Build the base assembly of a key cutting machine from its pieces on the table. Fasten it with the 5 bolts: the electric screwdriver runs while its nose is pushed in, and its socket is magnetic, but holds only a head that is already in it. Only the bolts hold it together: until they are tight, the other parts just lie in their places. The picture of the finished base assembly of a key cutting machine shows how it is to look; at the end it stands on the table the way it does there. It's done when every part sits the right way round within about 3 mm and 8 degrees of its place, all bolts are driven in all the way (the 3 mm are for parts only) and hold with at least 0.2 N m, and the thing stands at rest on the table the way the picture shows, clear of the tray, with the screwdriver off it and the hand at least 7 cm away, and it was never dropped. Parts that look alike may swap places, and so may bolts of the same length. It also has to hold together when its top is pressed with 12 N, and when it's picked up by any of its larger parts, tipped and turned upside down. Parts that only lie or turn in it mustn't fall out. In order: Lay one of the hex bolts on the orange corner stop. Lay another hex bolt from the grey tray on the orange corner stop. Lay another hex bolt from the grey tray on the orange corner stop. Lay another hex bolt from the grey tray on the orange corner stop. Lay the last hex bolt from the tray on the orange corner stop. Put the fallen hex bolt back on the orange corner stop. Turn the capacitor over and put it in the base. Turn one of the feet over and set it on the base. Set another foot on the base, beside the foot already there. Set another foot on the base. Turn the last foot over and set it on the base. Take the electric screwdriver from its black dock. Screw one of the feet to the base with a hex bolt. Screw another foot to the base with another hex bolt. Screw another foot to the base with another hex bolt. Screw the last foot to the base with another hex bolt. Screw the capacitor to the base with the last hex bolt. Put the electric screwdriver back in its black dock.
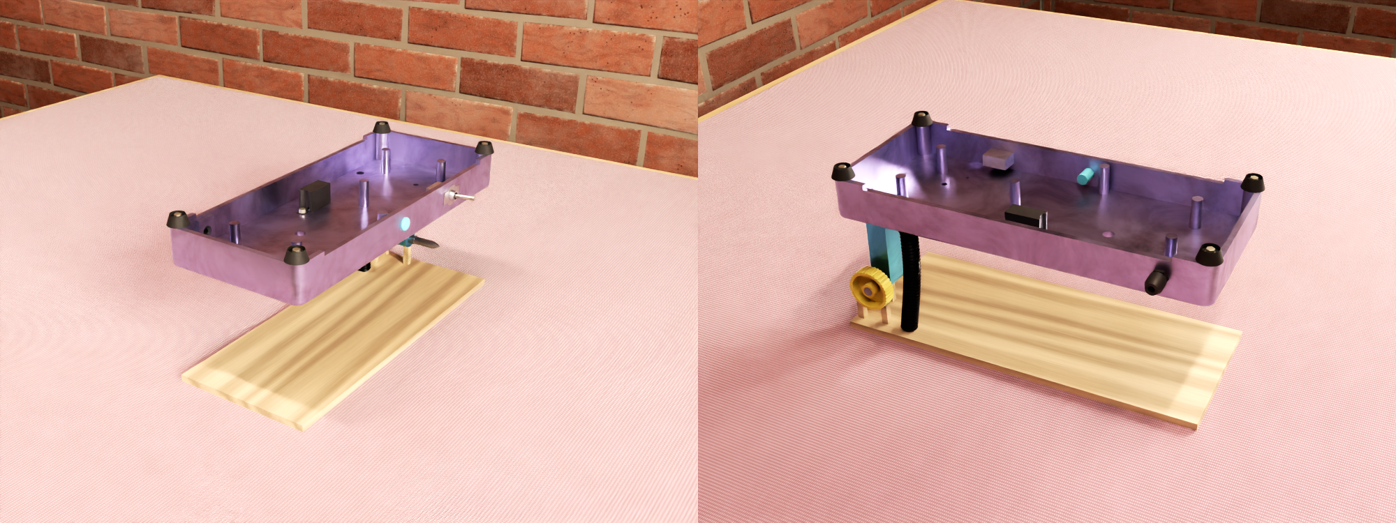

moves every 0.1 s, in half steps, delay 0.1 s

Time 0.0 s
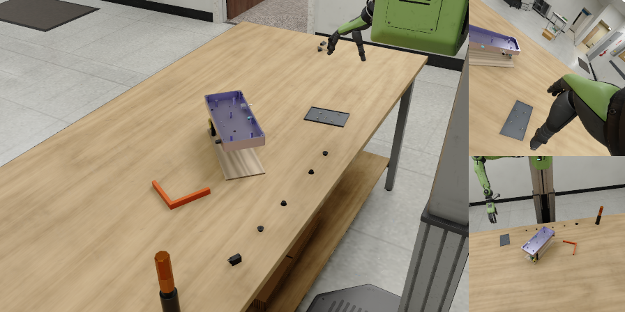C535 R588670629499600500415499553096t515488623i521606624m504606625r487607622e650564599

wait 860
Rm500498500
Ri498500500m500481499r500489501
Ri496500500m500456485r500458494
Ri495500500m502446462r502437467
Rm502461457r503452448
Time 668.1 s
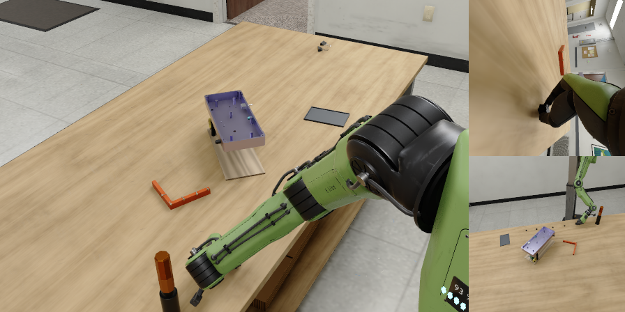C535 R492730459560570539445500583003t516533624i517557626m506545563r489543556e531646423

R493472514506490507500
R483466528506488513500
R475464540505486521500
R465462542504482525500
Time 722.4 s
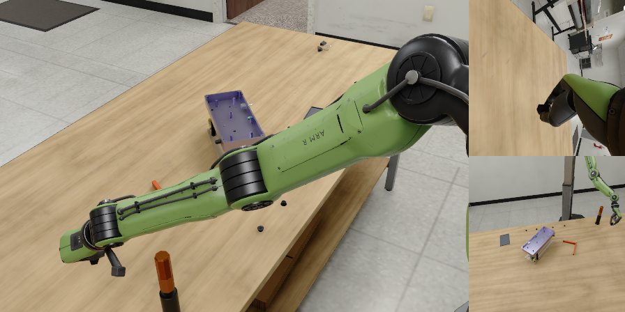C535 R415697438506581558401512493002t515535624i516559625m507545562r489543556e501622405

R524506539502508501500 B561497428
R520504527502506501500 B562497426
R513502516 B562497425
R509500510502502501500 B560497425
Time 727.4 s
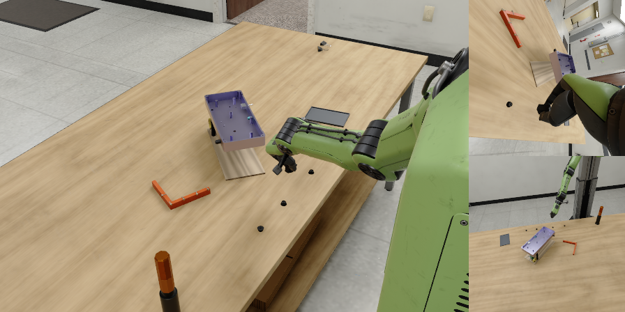C535 R529698512540587529437503577002t515535624i516559625m507545562r489543556e562625424

R459512468499512532500
R460510464499512532500
R461508462496510533500
R464506459496510533500
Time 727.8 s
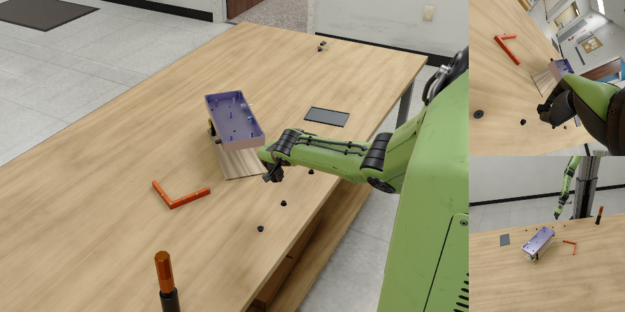C535 R520701505521594526444490583002t515535624i516559625m507545562r489543556e565629420

R466506460494510532500
R469504458493510531500
R469502457493510531500
R467502456491510531500
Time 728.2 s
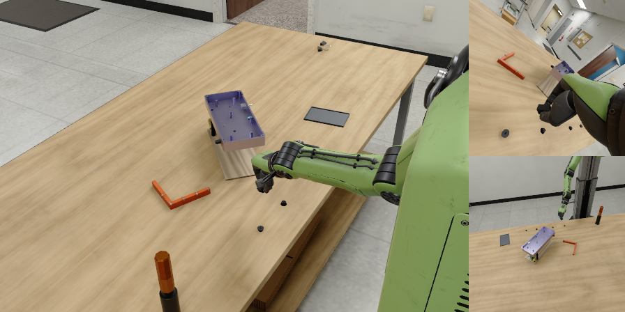C535 R511702496499598521455481587002t515535624i516559625m507545562r489543556e570633415

R468502454491510531500
R470500455489510530500
R471498451489510530500
R474494450486510531500
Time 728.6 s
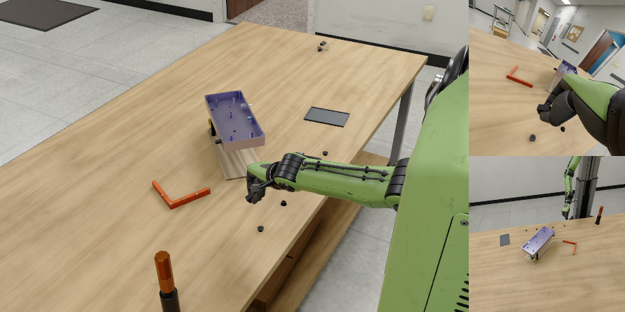C535 R503702486478596515467478592002t515535624i516559625m507545562r489543556e574636411

R478492451487510529500
R480492452485510529500
R480490450485510529500
R480488450485508529500
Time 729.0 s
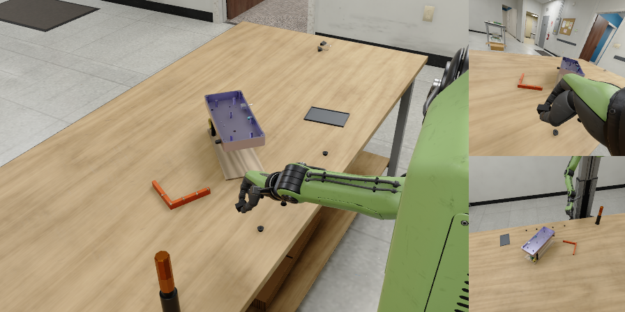C535 R497700475457590508479482596002t515535624i516559625m507545562r489543556e579638406

R483486453483508528500
R486486456484508526500
R489488462485506522500
R492492465487506519500
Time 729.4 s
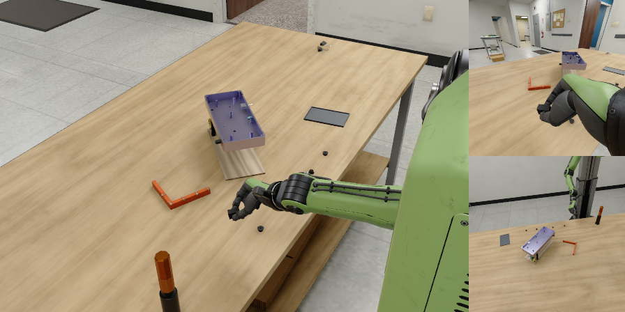C535 R493697465440580501489490599002t515535624i516559625m507545562r489543556e584639402

R493492472488506515500
R495492479491504512500
R497492486495502509500
hold
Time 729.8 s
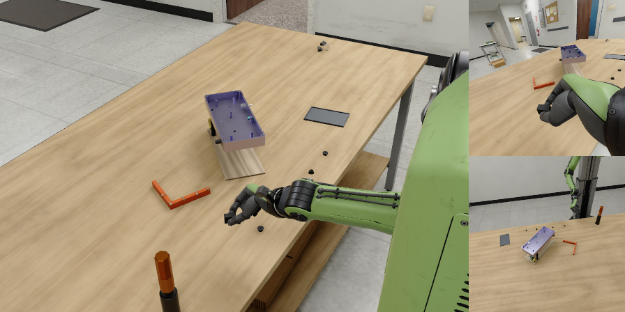C535 R491694459430572497494498600002t515535624i516559625m507545562r489543556e586640399

hold
hold
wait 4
R498504499
R498514499e498514499
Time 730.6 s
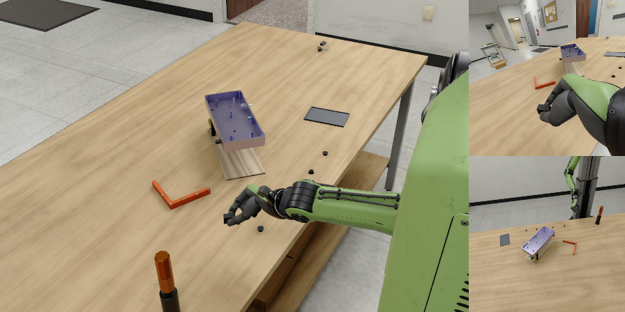C535 R490694458429571497494499600002t515535624i516559625m507545562r489543556e587640398

R500526500e500528500
R500538500e502542501
R500548500e502552501
R500558500e502562501
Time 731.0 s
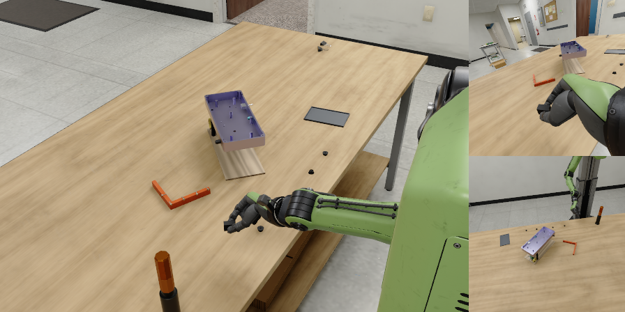C535 R490701458429571497494499600002t515535624i516559625m507545562r489543556e586646398

R500562500e504568501
R498564499e506576502
R498564499e509582505
R500560500e514586507
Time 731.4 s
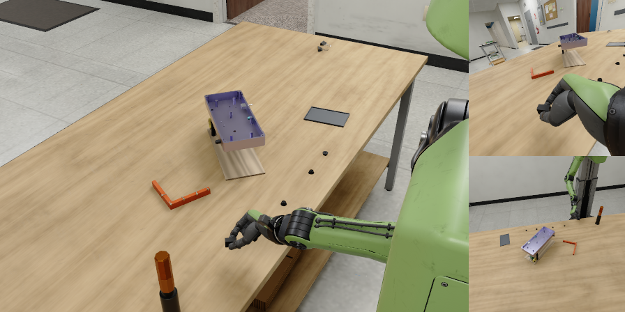C535 R490715458429571496494499600002t515535624i516559625m507545562r489543556e585656398

R500550500e518584509
R499540502e520578510
R499528502e522566510
R500514500e520548510
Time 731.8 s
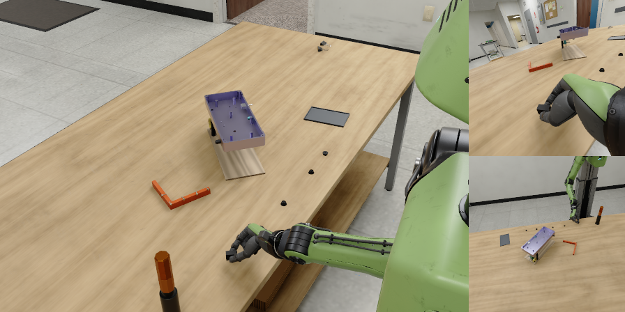C535 R490725458429571496494499600002t515535624i516559625m507545562r489543556e584667397

Re514530507
hold
hold
hold
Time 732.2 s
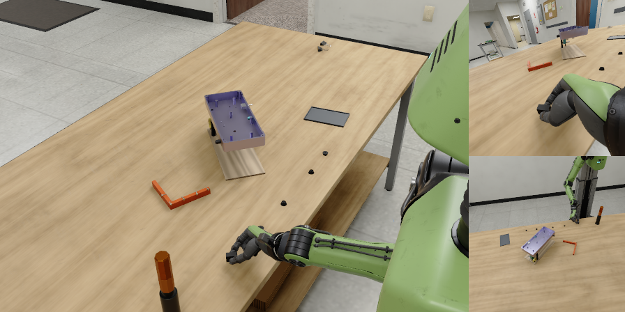C535 R490726458429571497494499600002t515535624i516559625m507545562r489543556e587673399

hold
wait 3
R500502500
R500506500
R500510500501500498500
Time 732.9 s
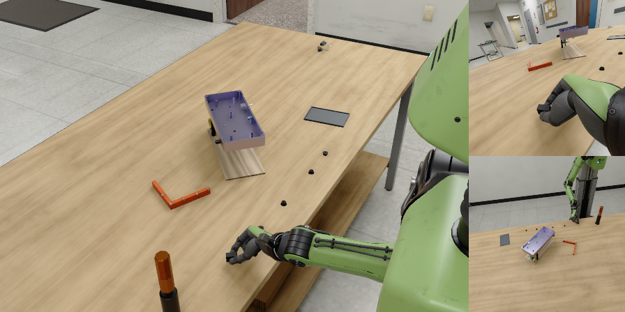C535 R490726458429571497494499600002t515535624i516559625m507545562r489543556e587673398

R500512500
R500512500
R502510501
R502506501
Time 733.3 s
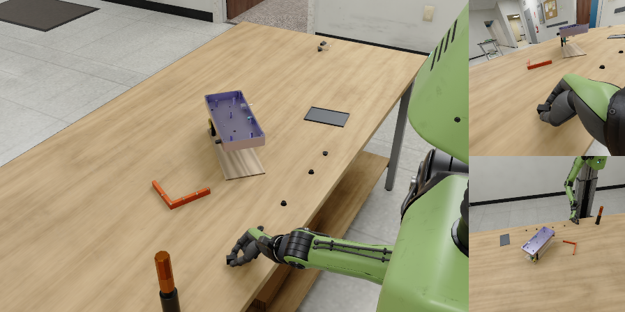C535 R491729458430571497494499600002t515535624i516559625m507545562r489543556e585673398

R500502500
R498502499
hold
R500502500
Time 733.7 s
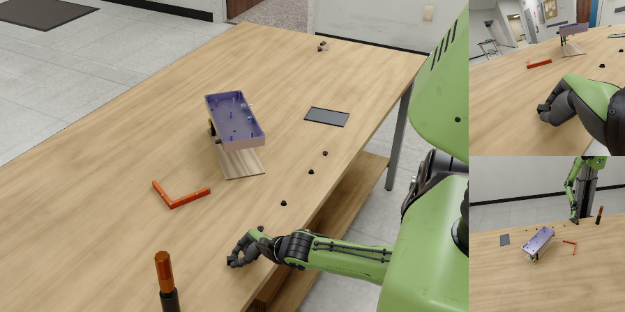C535 R491730458430571497494499600002t515535624i516559625m507545562r489543556e585673398

R500504500
R500504500
Rt499506498
R500504500500500500500
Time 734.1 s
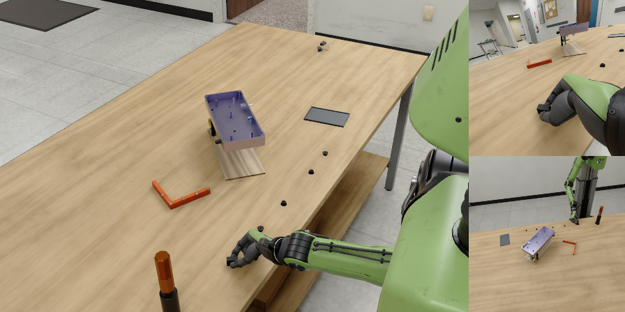C535 R491730458430571497494499600002t516535624i516559625m507545562r489543556e585673398

hold
Ri501492497
hold
hold
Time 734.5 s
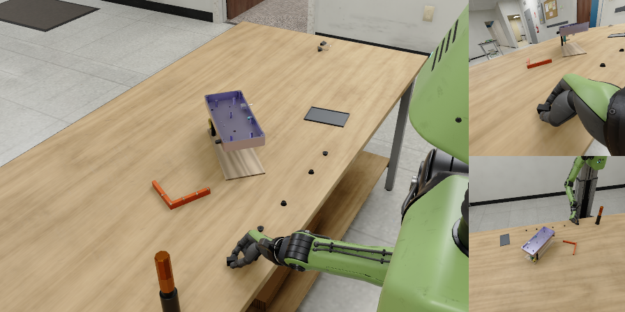C535 R491730458430571497494498600002t516535624i516559625m507545562r489543556e585673398

hold
hold
Rt500503499i501496499
Rt500499500i500499500
Rt500498500i500501500
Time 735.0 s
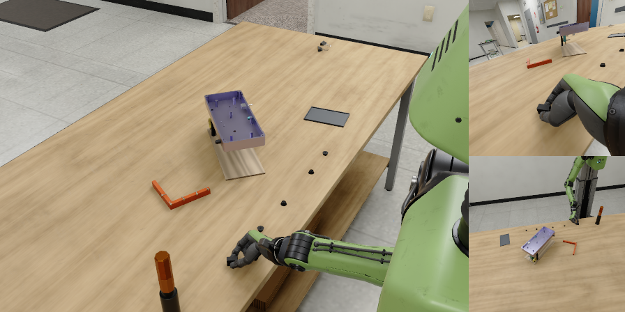C535 R491730458430571497494499600002t516535624i516559625m507545562r489543556e585673398

Rt500497500i500503500
Rt499497500i499504500
Rt499493500i499508500m500500502r500499502
Rt498491501i499509501m500497504r500499505
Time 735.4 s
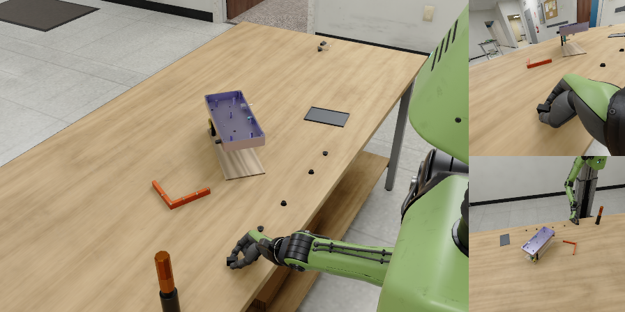C535 R491730458430571497494498600006t517532624i516561624m507545562r489543556e585673398

Rt498491501i499510501m500499505r500499505
Rt498493501i499508501m499498508r501499505
Rm499500506r501499505
R502504501501500498500t498496500i499504500m500500505r500499504
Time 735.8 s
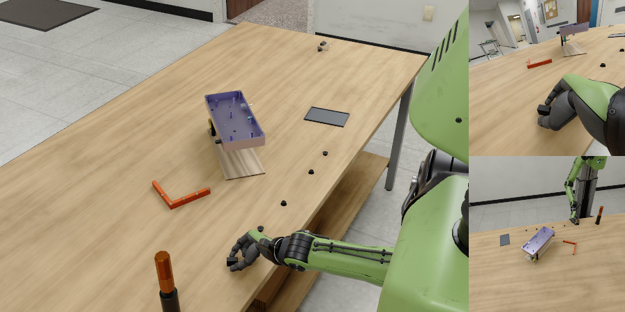C535 R491730458430571497494498600017t516525624i515570625m506543570r490541562e585673398

Rt498498500i499501500m500501503r500499503
Rt499505500i500497500
Rt500512498i501490498m500500499r500500498
Rt500519495i502483496m500500497r500500497
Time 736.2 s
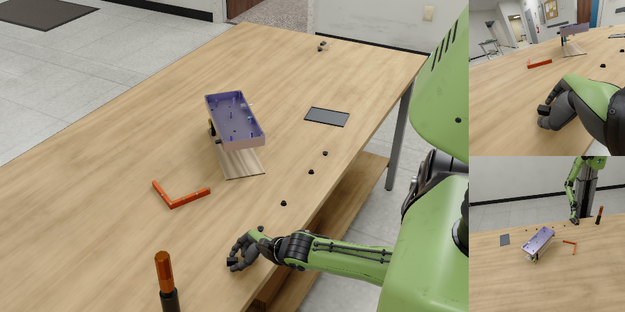C535 R491730458430571497493498600017t516525624i515571625m506543574r490540566e585673398

R500504500500500500500t500515496m500500497r500500497
Rt498490502i499507502m500500502r500500502
Rt498486503i499509503m500500502r500500503
Rt498485503i499510503m500500502
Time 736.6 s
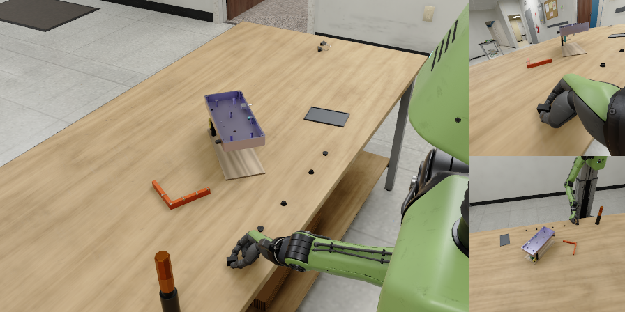C535 R491730458430571497493498600006t516533623i516564624m506543572r490540564e585673398

Rt498489501i499507501m500500501
hold
Rt497495500
Rt497497500i499503500
Rt497498500
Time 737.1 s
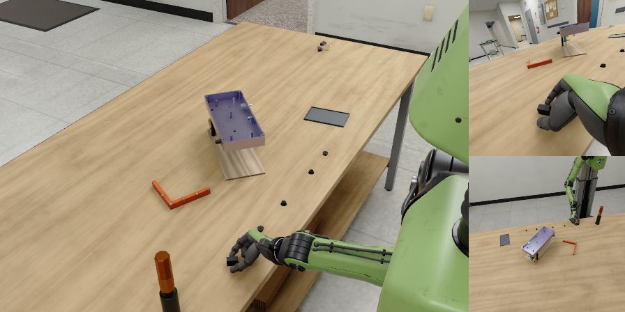C535 R491730458430571497493498600020t516521625i515570625m506543574r490540566e585673398

Rt497499500
Rt497500500i499501500
Rt497501500
hold
Rt497502500i499500500
Rt496503500i499499500
hold
Rt496503500i499498501
Rt497504499i500497500
Ri500497500
R501506503t497504499
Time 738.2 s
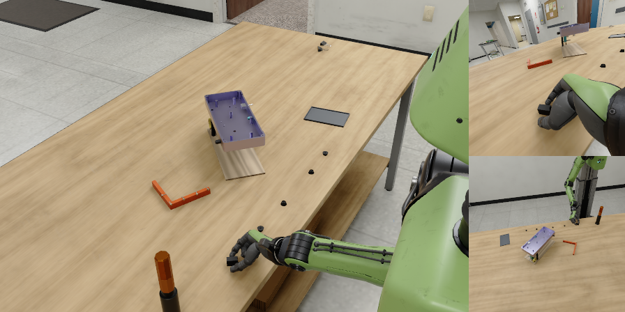C535 R491730458429571497493498600017t515525625i514570626m507543574r490540566e585673398

Ri500497500
hold
Ri500497499
hold
Ri500499499
Ri500501500
Rt497501500i500502500
Rt497500500
hold
hold
Rt497499500
hold
hold
Rt496498500
hold
hold
Rt496497500
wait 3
Rt496497500
hold
hold
Rt496497500
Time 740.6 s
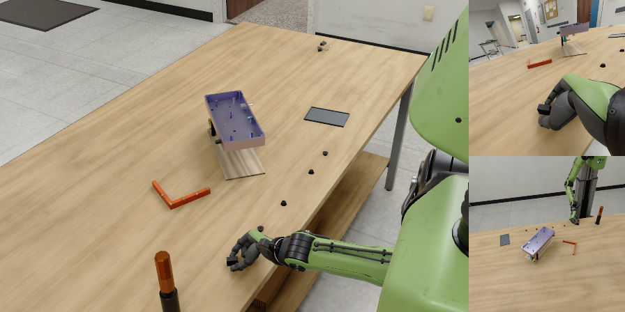C535 R491730458430571497493498600015t515526624i515568625m507543574r490540566e585673398

Rt496496500
hold
hold
Rt496497501
hold
hold
hold
hold
Rt496496500
hold
hold
Rt496496501
hold
hold
hold
Rt496495500
hold
hold
hold
hold
hold
hold
hold
hold
Rt496495500
hold
Rt496495501
Rt496495501
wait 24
R501496503
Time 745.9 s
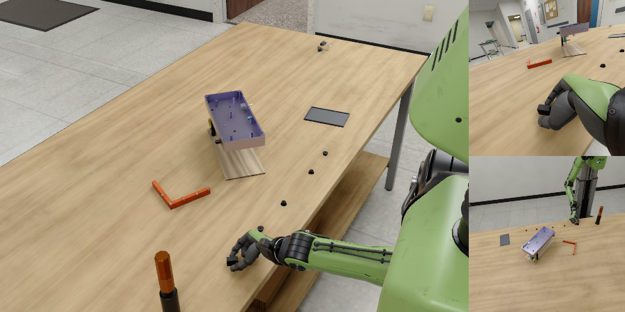C535 R491730458430571497493498600015t515525624i515568625m507543574r490540566e585673398

R501476503t495494500
R501456503500502500500
R500448500500502500500t502502500
R501456498500502500500t504505500
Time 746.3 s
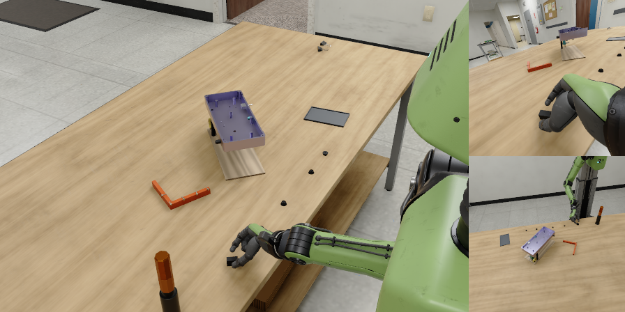C535 R491724459430571498495498600021t511520625i515568625m507543574r490540566e587672399

R499478497
hold
hold
R500500500
hold
